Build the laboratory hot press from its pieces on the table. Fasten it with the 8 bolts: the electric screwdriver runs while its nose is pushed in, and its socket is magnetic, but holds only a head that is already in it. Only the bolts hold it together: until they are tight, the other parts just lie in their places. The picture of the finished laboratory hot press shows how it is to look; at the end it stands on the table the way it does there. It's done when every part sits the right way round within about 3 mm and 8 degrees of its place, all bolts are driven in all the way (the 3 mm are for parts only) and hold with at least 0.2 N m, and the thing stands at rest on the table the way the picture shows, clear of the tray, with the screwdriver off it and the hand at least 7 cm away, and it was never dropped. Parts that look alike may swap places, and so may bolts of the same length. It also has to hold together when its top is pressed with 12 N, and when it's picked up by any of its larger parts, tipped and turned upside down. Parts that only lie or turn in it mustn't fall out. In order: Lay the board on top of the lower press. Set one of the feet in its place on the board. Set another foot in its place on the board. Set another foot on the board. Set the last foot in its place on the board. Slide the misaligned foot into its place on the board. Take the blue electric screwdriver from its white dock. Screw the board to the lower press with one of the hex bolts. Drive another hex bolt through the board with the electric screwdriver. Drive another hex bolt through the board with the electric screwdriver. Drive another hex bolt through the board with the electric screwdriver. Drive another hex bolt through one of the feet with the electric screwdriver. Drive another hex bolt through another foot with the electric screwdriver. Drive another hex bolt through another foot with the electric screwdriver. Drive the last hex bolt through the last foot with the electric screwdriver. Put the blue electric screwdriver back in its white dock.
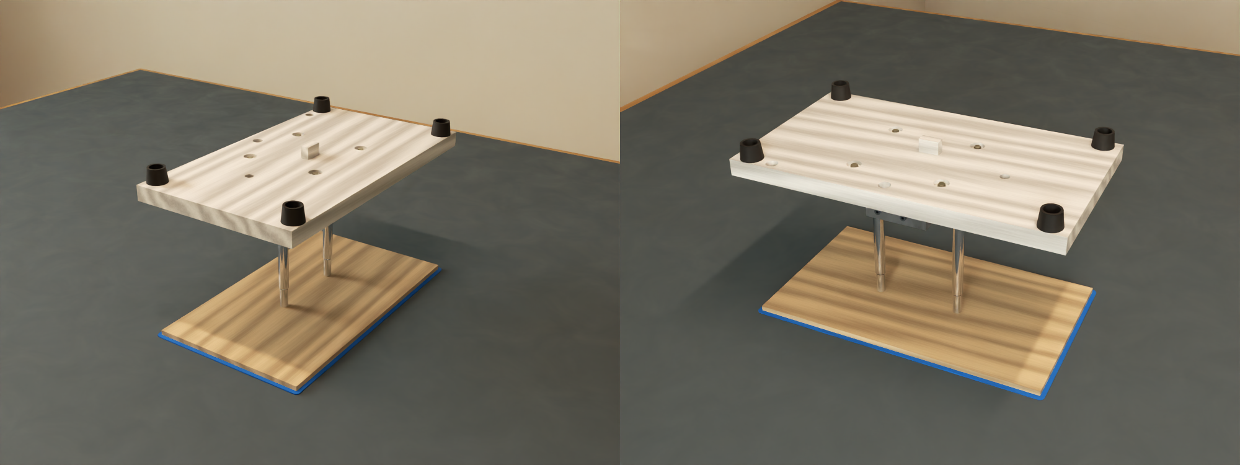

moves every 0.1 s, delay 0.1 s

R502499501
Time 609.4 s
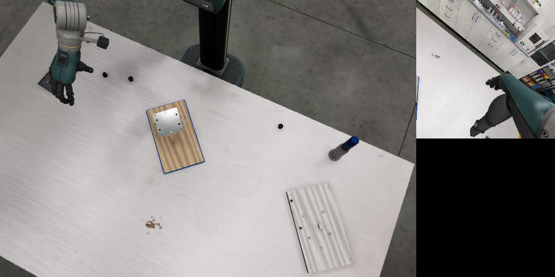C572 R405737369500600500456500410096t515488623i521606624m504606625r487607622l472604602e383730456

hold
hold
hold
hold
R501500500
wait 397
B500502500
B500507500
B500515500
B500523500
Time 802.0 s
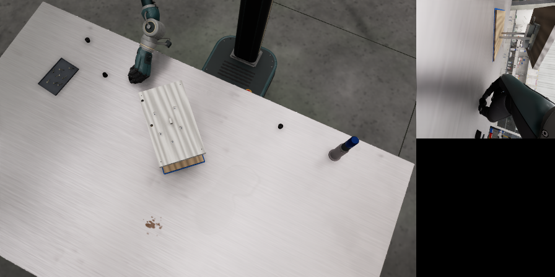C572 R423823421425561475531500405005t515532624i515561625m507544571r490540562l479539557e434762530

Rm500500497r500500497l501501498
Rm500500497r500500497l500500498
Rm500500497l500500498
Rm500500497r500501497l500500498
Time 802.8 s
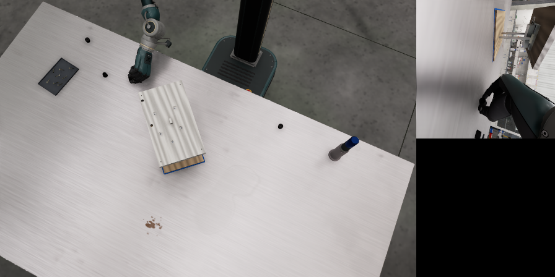C572 R423823421425561475531500405005t515533624i515561626m507545563r490542557l479541552e434762530

Rr499501499
Rr500501499
Rr500502499
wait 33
Rt502508498
hold
hold
R501499500i501492497
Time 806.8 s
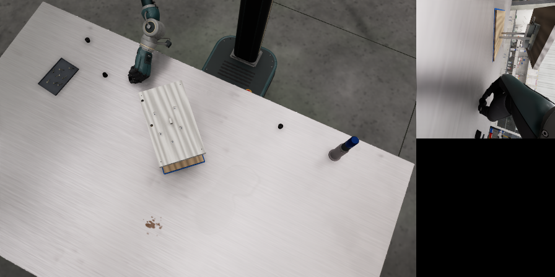C572 R423823421425561475531500405006t516532624i515561626m507545563r490543556l478542551e434762530

R501493500
R501485500
R496479498501504496500t500509498
R490479495502509491500
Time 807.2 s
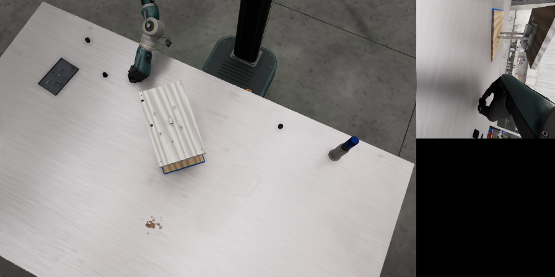C572 R423819420425562476531500405006t516532624i516560625m507545563r490543556l478542551e433759530

R484480491502515485500
R482482489502518480500
R484481486502519476500
R489478484502519474500
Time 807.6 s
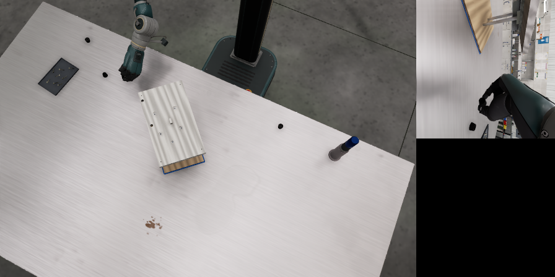C572 R416812417439579493509498400005t516533625i516560625m507545563r490543556l478542551e430756523

R497474482501517472500
R504470480500515471500
R511466478499512470500
R515462477498510470500
